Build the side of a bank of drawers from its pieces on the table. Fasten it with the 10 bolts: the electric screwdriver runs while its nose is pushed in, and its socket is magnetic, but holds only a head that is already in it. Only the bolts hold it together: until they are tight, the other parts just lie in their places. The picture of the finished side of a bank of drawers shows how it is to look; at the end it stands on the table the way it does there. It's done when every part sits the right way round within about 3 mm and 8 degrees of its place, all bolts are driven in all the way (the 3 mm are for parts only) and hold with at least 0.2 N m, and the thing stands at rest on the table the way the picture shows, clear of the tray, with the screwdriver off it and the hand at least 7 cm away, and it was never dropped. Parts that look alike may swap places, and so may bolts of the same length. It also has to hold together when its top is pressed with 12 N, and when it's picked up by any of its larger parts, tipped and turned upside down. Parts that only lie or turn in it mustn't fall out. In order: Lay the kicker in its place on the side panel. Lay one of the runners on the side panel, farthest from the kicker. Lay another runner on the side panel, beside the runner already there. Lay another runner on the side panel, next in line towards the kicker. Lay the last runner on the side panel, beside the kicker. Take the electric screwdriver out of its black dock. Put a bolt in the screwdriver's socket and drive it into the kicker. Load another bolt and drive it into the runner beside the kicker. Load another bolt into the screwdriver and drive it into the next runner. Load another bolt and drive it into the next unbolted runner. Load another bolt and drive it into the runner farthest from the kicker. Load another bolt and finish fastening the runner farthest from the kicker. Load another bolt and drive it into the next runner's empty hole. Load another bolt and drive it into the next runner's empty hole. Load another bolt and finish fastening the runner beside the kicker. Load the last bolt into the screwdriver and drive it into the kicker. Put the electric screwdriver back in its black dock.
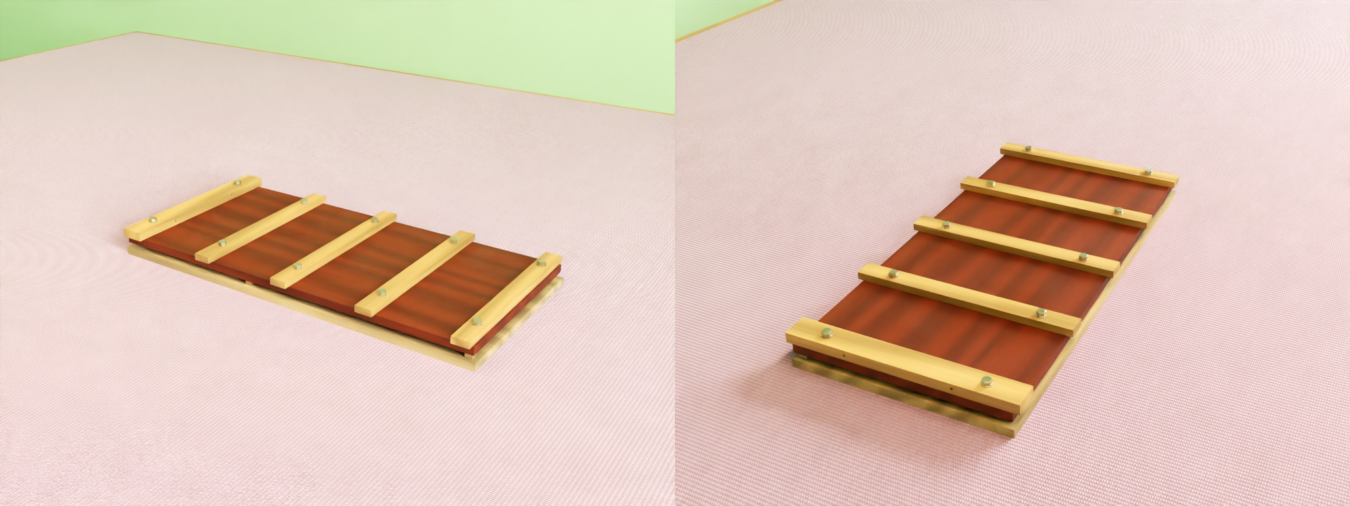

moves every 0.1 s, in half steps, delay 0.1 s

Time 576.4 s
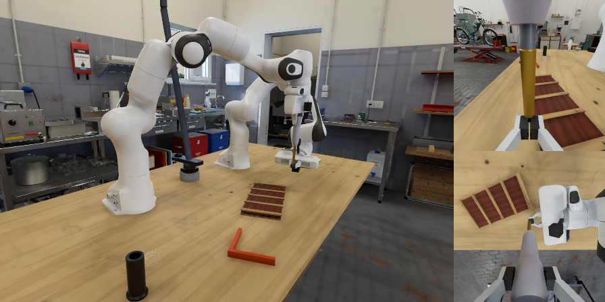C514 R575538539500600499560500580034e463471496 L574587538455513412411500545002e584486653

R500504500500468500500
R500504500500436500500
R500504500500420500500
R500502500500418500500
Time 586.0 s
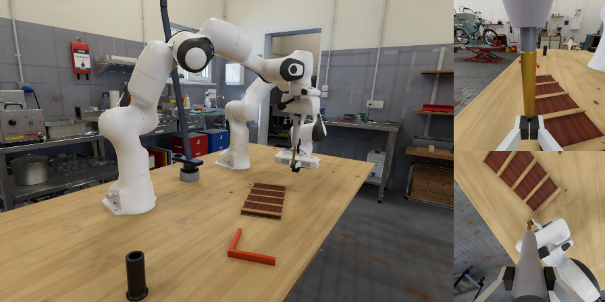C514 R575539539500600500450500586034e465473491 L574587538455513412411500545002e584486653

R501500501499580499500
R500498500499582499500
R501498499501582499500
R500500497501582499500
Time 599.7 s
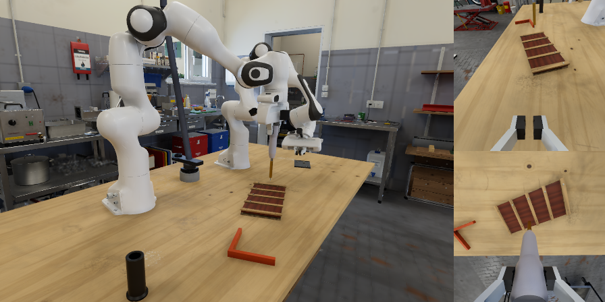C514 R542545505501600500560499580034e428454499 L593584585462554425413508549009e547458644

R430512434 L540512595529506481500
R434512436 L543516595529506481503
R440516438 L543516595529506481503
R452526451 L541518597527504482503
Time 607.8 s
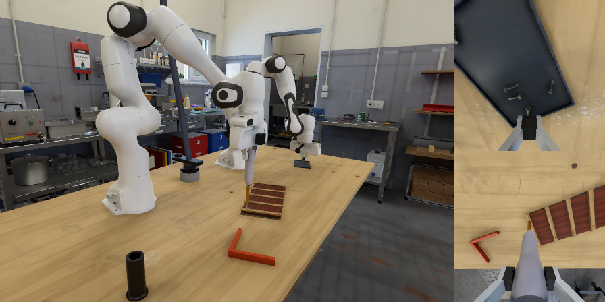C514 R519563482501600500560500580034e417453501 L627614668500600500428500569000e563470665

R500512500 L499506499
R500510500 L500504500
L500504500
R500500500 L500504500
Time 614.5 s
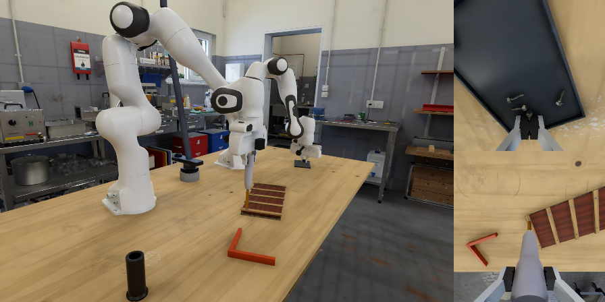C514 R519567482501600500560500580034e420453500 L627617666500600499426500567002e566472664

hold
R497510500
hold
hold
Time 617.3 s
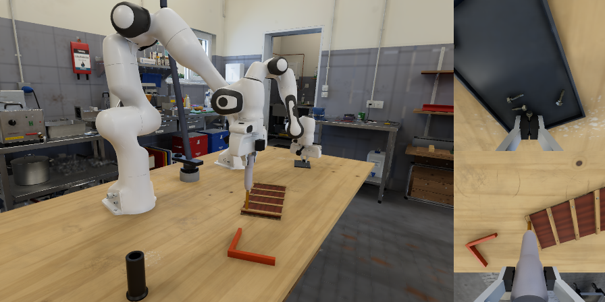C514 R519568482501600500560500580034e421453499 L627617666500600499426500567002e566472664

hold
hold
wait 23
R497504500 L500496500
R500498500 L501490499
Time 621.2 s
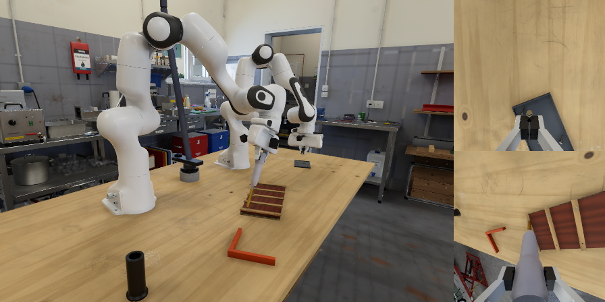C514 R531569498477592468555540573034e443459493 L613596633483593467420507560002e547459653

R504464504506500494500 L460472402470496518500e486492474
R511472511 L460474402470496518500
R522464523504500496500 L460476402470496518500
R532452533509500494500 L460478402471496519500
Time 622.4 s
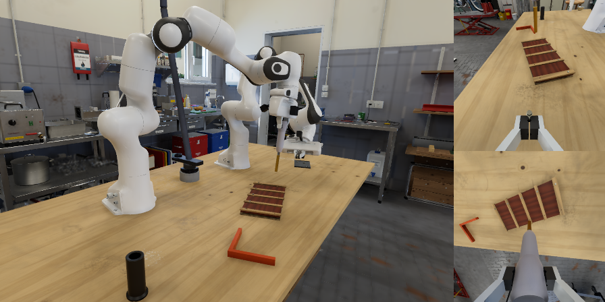C514 R557541523493599489560513579034e448461494 L588586571459544420412506548002e558464657

R570472566511500489500 L462506401473498518500
R559480554510500490500 L463508408476496518500e586586517
R543484539509500492500 L464506418481496515500
R527490524 L467502429484498513500
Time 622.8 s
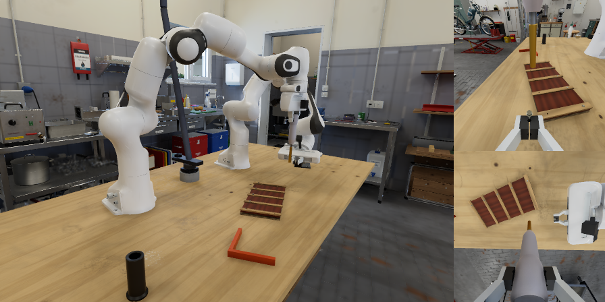C514 R571536536500600497560502580034e459468494 L580587550456523413411502546002e576480662

R514492511503500497500 L475500443489500508500
L479502456491500506500
L488502470
L492500483
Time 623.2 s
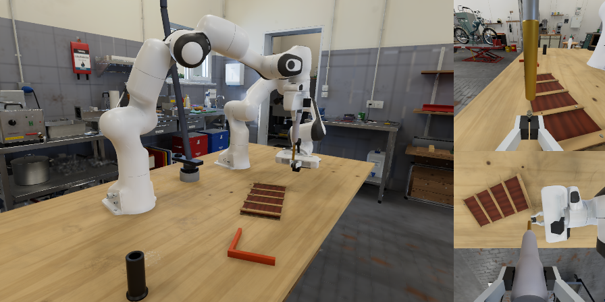C514 R574535539501600499560500580034e462470494 L574587539455514412411501545002e586491660

hold
hold
L500500500
hold
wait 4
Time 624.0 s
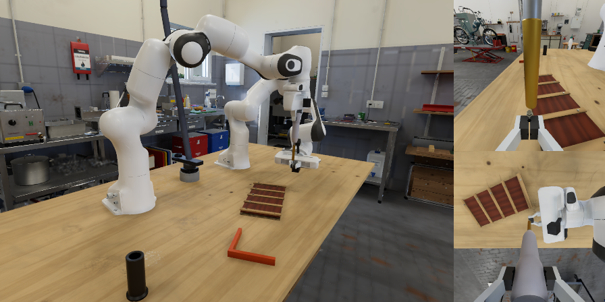C514 R573535538501600499560500580034e462470494 L574587538455514412411501545002e587492659

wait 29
R500500500
R500502500
R501506499
R501510499
R501514499
R501510499
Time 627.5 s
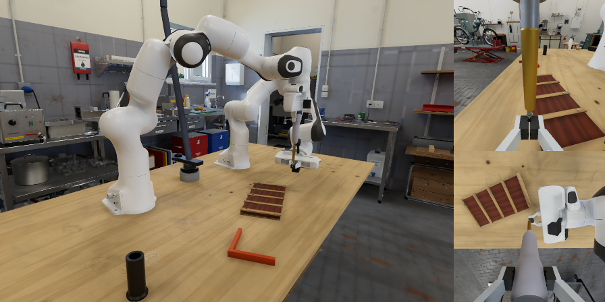C514 R574536538501600499560500580034e462470494 L574587538455514412411501545002e587493659

R501506499
R500502500
R500502500500492500500
R499500501500462500500
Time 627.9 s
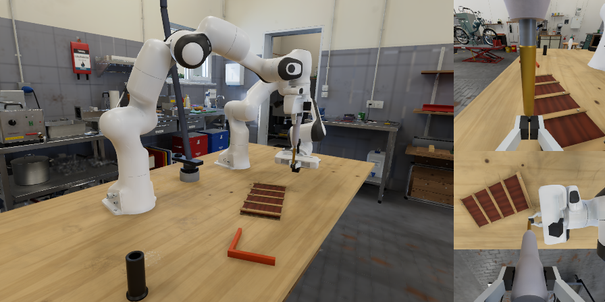C514 R574538538501600499560500580034e463471494 L574587538455514412411501545002e587492659

R499498501500432500500
R500498500500418500500
R500498500501418501500
R500498500501420501500e509508480
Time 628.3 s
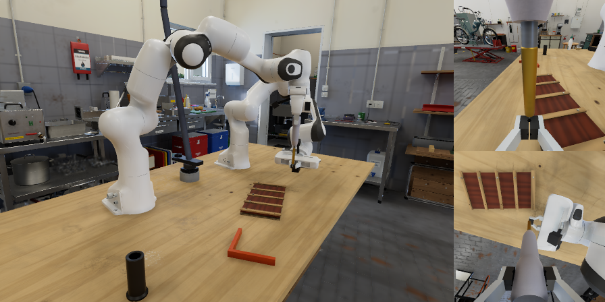C514 R574538538502600499521500598034e463471492 L574587538455514412411501545002e587492659

R500498500500418500500
R500500500500418500500
R501500501500434500500
R500500500500494500500
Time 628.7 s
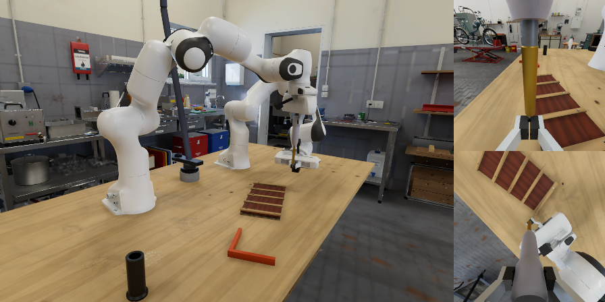C514 R574538538501600500467500594034e464472489 L574587538455514412411501545002e587492659

R500500500500554500500
R500500500500582500500
R500500500500584500500
R499500499500582500500
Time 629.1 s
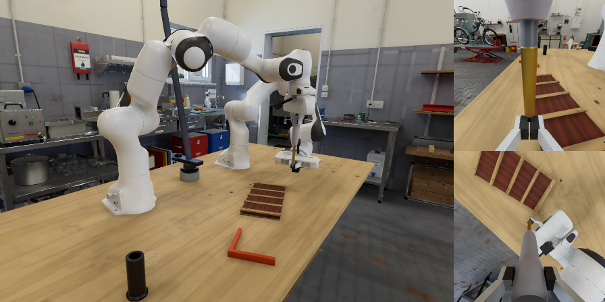C514 R574538538502600500483500599034e464472490 L574587538455514412411501545002e587493659

R499500499500582500500
R500500500500582500500
R500500500500574500500
R500500500500544500500
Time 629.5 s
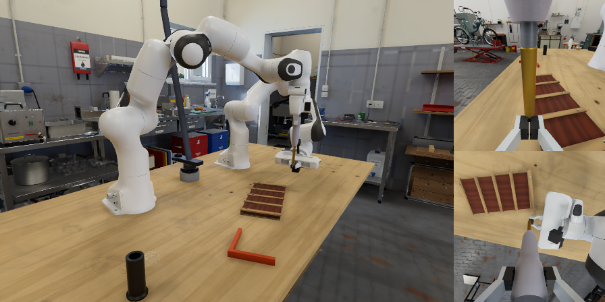C514 R574538538502600500544500590034e463471493 L574587538455514412411501545002e587493659

R501498499500512500500
hold
hold
R500498500
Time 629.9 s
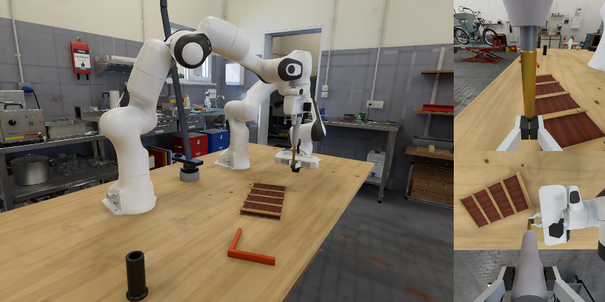C514 R574539538501600499560500580034e463471494 L574587538455514412411501545001e587492659

hold
hold
hold
hold
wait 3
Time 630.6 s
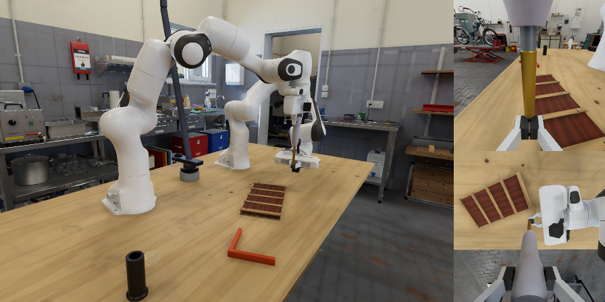C514 R574539538501600499560500580034e463471494 L574587538455514412411501545001e587492659

hold
hold
hold
hold
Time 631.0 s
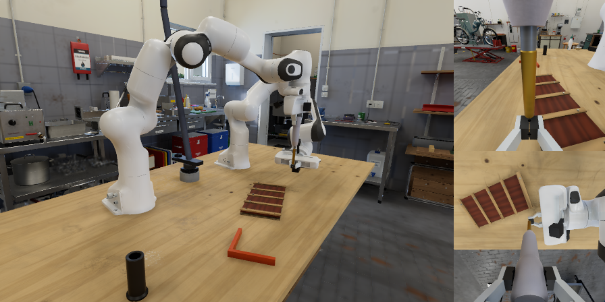C514 R574539538501600499560500580034e463471494 L574587538455514412411501545001e587493659

hold
hold
hold
hold
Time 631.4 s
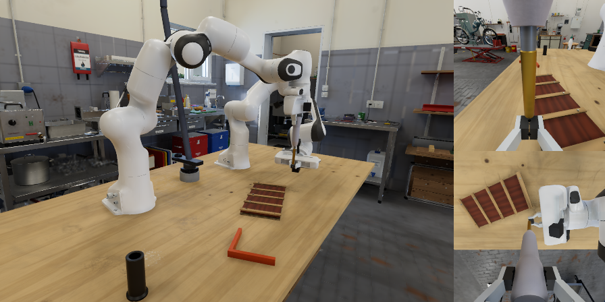C514 R574539538501600499560500580034e463471494 L574587538455514412411501545001e587493659

hold
L500500500500500500514
L500500500500500500513
hold
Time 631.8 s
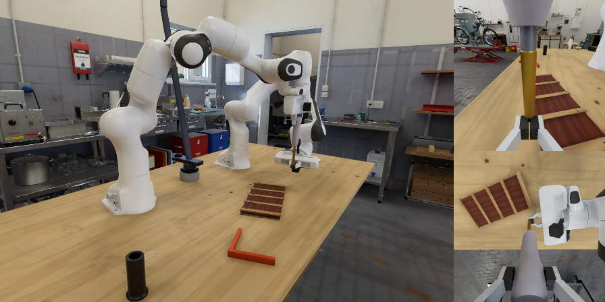C514 R574539538501600499560500580034e463471494 L574587538455514412411501545001e587493659

hold
hold
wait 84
R499498499 L501500504
R497500497 L504498510
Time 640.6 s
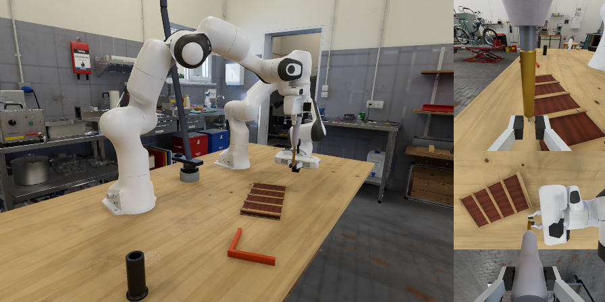C514 R574539538501600499560500580034e463471494 L574587538455514412411501545014e587493659

R494500489 L508498520501498501500
R489502477 L515496530506498503500e481482518
R482504459 L522492546511498506500
R475506440 L528490560518498507500
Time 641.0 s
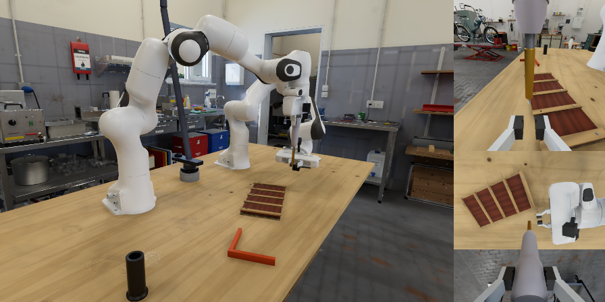C514 R572539535502600499560500580034e461469493 L576586543456516412410498544014e584490662

R466508425 L529490572527496510500
R460510416 L532492581532492513500
R457512413 L536496588539490515500
R456512412 L540498592545488518496
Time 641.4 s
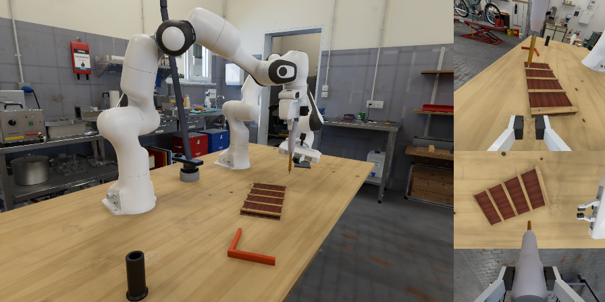C514 R565542518502600499560499580034e452463491 L583584559459531414409481537014e571475662

R456510412 L541500597548484518500
R457508413 L541502599546482516500e419446440
R459510412 L538506599545480515500
R459510409 L536508597545478515500
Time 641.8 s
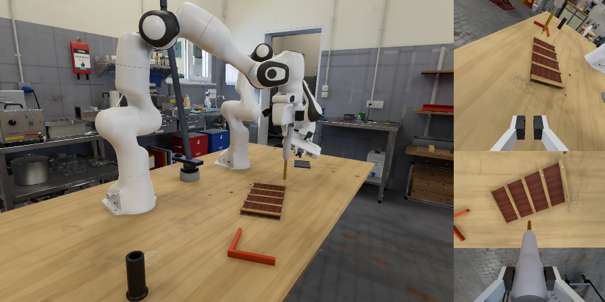C514 R555545500502600499560499580034e441458491 L592585580463554424410460516010e552460651

R460512410 L537512595545476512500
R463514419 L538514597544474510500
R468524433 L540518595545472509503
R475532449 L541520594544470508503
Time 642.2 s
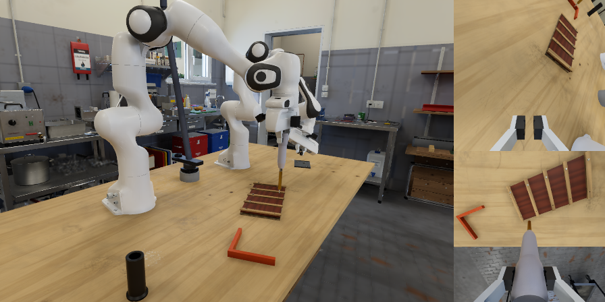C514 R547548481502600499560499580034e435456492 L599587601470573438414452484010e542456640

R483540469 L540522592542468506503
R492544483 L541524594542466503503
R497536494 L540526592542466501503
R499522499 L539528591540464498490
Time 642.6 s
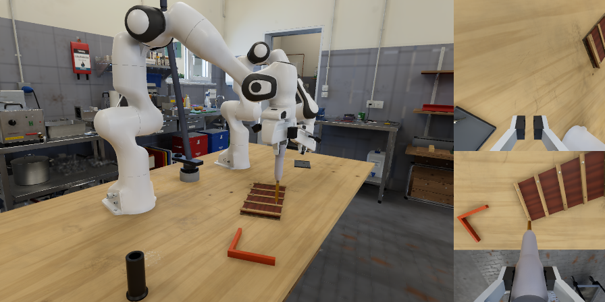C514 R544557475501600499560500580034e435456490 L608592621480588458425458449013e543456642

R501508501 L529524570530472496500
L518516541518484496500
L510512524511490497500
R500498500 L508510523510492499500e510502490
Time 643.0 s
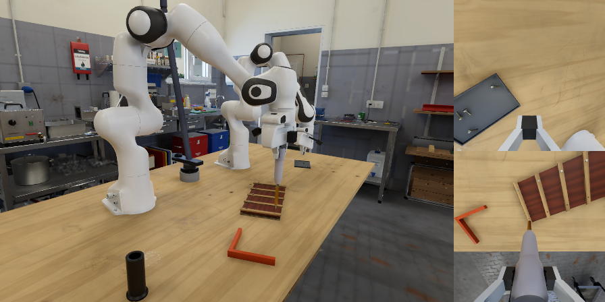C514 R544559475502600499560500580034e437457489 L613596634487595472435471430000e546457647

L508510523510492499500e512502475
L511506520509492497500e512502469
L510508521509490497500e512502472
L510508521510492499500e513504473
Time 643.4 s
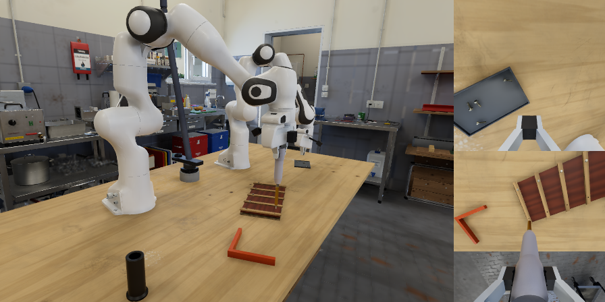C514 R544559475502600499560500580034e437457489 L615598639490597477440476424000e548458644

L510510521510492499500e514506472
L512514527511488497500e520508466
L514518534514484497500e527512462
L515522536516484496500e530516459
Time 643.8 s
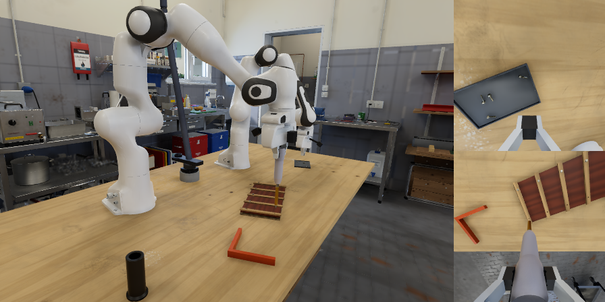C514 R544559475502600499560500580034e437457489 L617601644493598483446482418000e551459638

L517522537516484496500e532518461
L515528541517482495500
L516536545518482496500
L514538537516484496500e547534465
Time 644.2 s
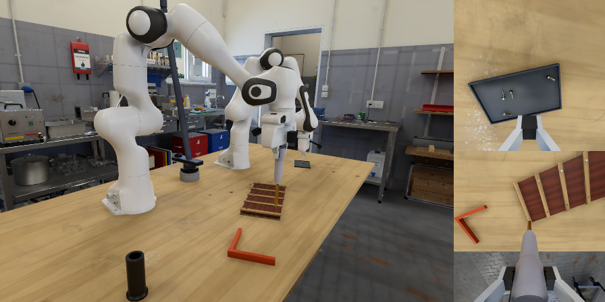C514 R544559475502600499560500580034e437457489 L620606653498600494457493410000e558463631

L508532526510490496500e539530465
L504522513506494497500
L503514506e516514485
hold
